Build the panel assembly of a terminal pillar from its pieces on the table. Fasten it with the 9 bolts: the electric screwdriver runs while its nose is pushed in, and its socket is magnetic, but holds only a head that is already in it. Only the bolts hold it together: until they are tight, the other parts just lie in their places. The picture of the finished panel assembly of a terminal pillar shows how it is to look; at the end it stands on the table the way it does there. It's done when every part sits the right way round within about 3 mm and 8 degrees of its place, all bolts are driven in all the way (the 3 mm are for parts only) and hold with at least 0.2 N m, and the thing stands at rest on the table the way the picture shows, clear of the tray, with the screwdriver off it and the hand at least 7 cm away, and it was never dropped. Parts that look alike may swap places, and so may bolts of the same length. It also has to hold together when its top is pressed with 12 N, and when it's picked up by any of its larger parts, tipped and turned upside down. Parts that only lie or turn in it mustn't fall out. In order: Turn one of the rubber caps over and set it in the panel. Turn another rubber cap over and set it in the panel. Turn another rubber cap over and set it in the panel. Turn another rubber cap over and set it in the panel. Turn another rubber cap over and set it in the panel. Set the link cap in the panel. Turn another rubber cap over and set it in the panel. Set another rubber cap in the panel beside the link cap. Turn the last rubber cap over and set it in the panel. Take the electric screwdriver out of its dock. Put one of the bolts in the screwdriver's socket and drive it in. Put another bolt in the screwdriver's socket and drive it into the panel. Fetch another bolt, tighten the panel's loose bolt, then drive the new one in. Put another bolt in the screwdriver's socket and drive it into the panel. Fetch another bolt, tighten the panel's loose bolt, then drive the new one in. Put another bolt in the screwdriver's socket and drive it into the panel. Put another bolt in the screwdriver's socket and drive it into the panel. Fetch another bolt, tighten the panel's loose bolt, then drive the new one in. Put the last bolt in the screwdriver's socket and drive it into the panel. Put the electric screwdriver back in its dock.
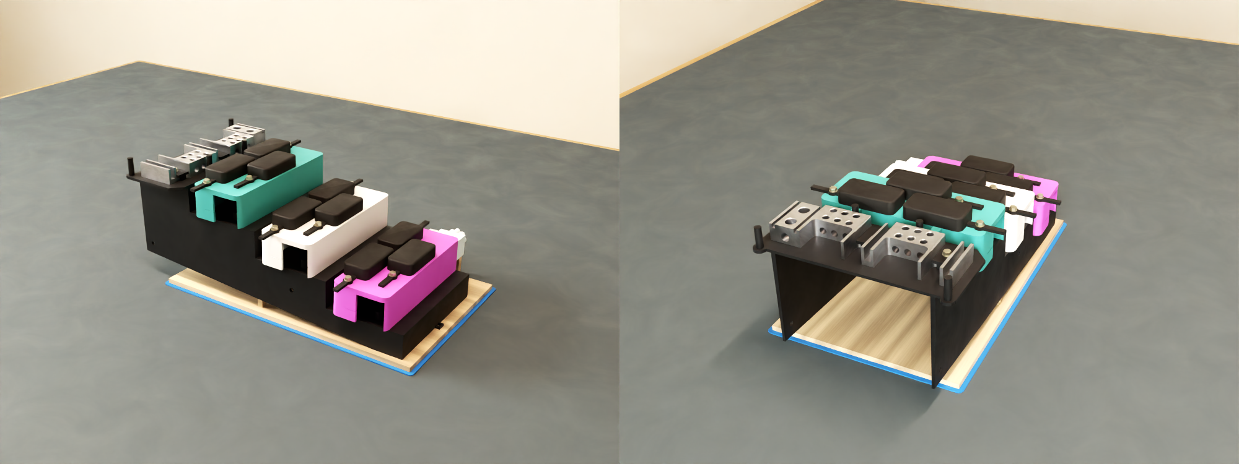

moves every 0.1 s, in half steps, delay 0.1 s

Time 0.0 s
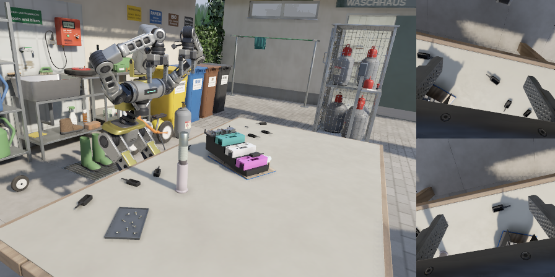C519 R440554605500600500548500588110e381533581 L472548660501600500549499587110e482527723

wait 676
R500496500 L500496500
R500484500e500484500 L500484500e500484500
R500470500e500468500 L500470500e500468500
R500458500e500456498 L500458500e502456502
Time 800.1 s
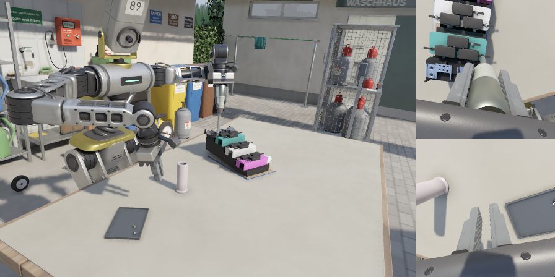C519 R468607449515597521480524405012e389550429 L519567562509598484415500448034e505543636

R446556429485536527500
R451556434484532523500
R462554446487526517500
R470550461490520512500
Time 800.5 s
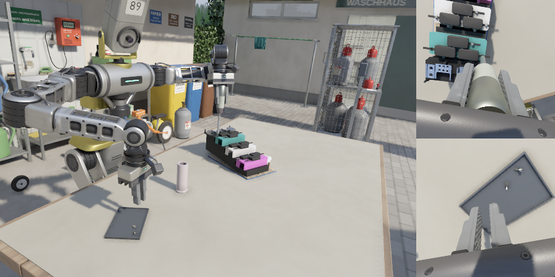C519 R457619434500600508454507412012e386552429 L519567562509598484415499448034e505543636

R481536475493512507500
R490524488495506505500
R497512494
hold
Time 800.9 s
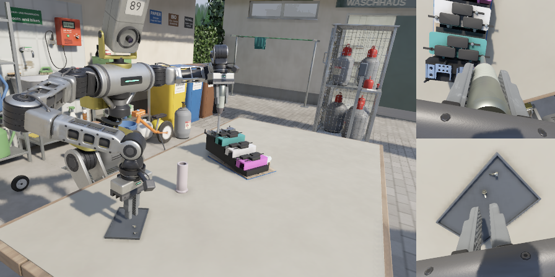C519 R453627429495600504446501416012e386554429 L519567562509598484415499448034e505543636

hold
hold
hold
hold
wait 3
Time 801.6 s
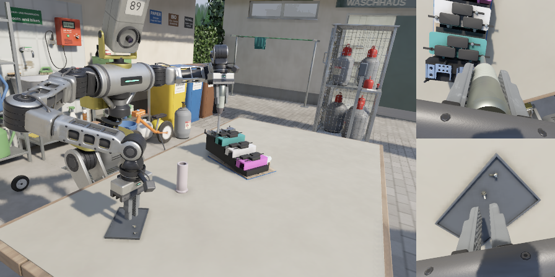C519 R453627429495600504446500416012e386554429 L519567562509598484415499448034e505543636

hold
hold
hold
hold
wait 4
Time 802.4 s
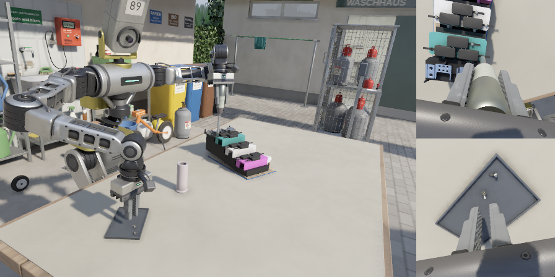C519 R453627429495600504446500416012e386554429 L519567562509598484415499448034e505543636

hold
hold
hold
hold
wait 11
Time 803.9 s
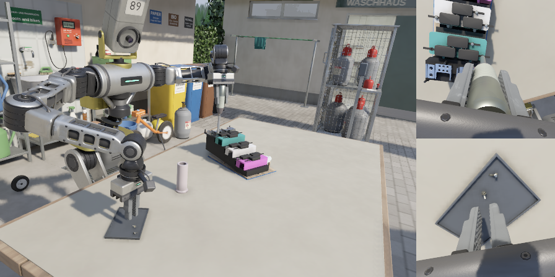C519 R453627429495600504446500416012e386554429 L519567562509598484415499448034e505543636

R500502500
R498508498 L502502500
R498518498500502500500 L502504500
R500524498 L500504500
R502524500500502498500 L500502500
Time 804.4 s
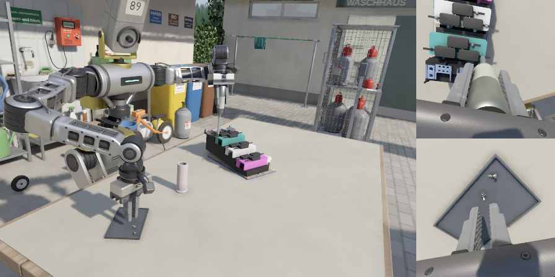C519 R453629429495600504446500416012e386555429 L519568562509598484415499448034e505543636

R500518500
R500514498500502500500 L500500498
R500510498
R500508500 L498500500
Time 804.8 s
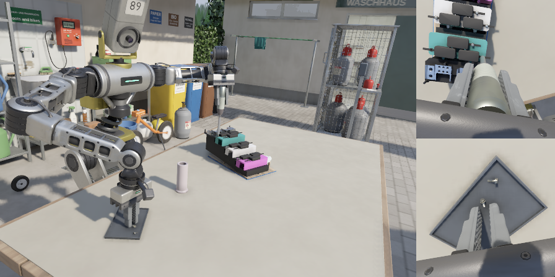C519 R453633428496600504445501417012e387557430 L519568562509598484415499448034e505543636

hold
R500502500 L500502502
L500504500
hold
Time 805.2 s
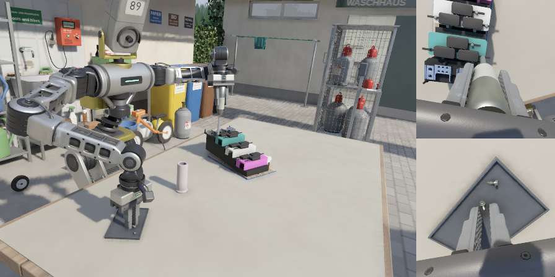C519 R453634428495600504444501417012e387557430 L519569562509598484415499448034e504544636

hold
hold
hold
hold
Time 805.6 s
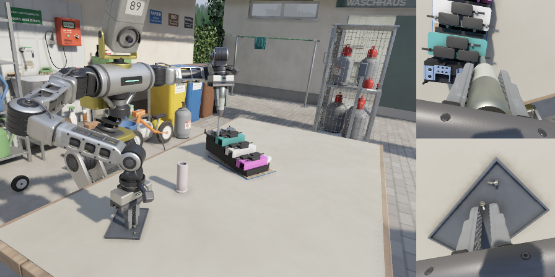C519 R453634428495600504444501417012e387557430 L519569562509598484415499448034e504544636

hold
hold
hold
hold
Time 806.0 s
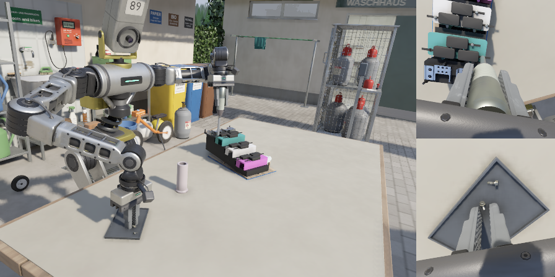C519 R453634428495600504444501417012e387557430 L519569562509598484415499448034e504544636

hold
hold
hold
hold
